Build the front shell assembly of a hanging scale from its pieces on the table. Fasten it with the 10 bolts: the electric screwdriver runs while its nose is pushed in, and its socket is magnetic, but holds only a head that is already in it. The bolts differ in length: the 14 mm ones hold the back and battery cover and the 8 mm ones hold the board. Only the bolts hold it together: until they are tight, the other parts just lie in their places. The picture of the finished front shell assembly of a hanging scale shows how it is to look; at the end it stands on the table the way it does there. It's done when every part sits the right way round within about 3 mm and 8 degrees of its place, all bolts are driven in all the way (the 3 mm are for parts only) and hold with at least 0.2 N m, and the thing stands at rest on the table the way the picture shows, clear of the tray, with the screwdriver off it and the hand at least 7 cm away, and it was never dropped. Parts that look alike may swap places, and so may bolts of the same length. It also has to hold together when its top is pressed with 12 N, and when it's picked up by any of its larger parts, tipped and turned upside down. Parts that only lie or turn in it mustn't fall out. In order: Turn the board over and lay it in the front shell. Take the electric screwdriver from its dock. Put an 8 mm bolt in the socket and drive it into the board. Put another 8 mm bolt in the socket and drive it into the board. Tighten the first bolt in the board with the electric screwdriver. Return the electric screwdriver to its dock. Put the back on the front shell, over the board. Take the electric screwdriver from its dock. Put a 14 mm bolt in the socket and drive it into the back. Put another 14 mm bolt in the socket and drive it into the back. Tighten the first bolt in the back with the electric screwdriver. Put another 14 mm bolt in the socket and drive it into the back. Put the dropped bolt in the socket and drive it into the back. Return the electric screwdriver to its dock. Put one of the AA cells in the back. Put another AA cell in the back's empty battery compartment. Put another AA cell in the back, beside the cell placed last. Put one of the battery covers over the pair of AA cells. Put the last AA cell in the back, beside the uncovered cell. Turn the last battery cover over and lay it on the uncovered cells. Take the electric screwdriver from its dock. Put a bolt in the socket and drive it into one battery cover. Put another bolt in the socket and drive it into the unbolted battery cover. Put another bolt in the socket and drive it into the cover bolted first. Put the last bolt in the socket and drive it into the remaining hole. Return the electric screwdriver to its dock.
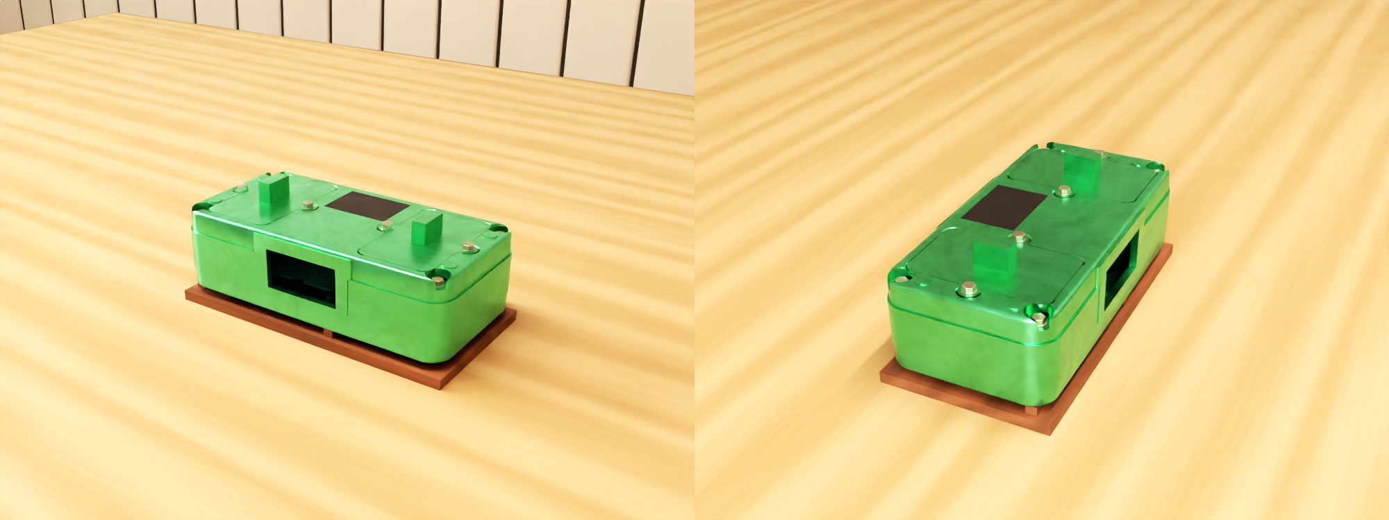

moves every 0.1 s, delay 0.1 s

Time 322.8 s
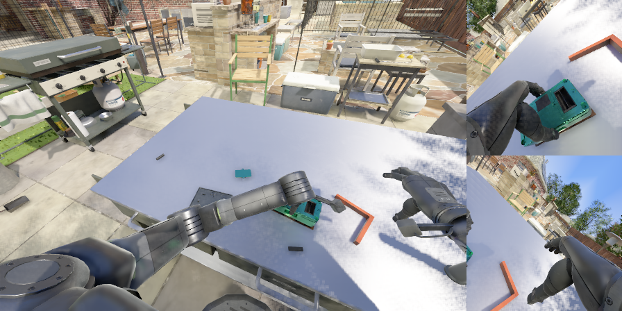C543 R606604315518588543513454588096t515487623i521605624m504606625r487607622l472605602e623592202 L553636333501600500449501414079t515499625i524405625m506405625r490457556l478458551e465616303 E522540

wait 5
L499498500500501501500
L499498501
hold
L499498500
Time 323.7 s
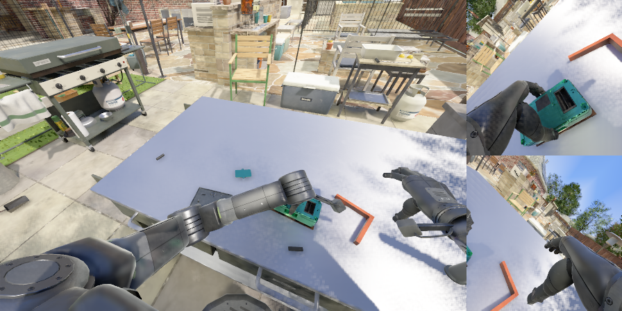C543 R606604315518588543513454588096t515487623i521605624m504606625r487607622l472605602e623592202 L553636333500600500448500415079t515499624i524405625m506405625r490457556l478458551e466615303 E522540

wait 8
Lt503455493
hold
Li498525500
hold
hold
hold
hold
L498499499
hold
hold
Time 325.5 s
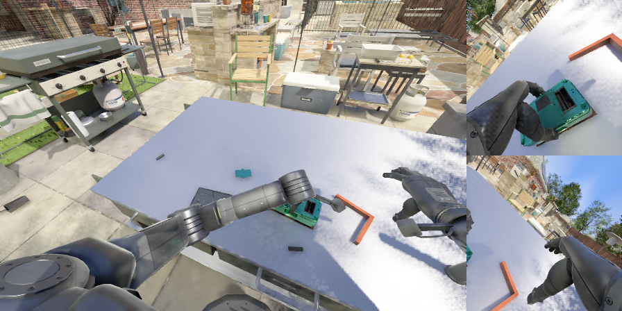C543 R606604315518588543513454588096t515487623i521605624m504606625r487607622l472605602e623592202 L553636333500600500448500415079t515499625i523405625m506405625r490457556l478458551e465615303 E522540

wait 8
Li499525500
hold
hold
hold
hold
hold
hold
L499498499500500499500
hold
hold
Lt502456493
hold
hold
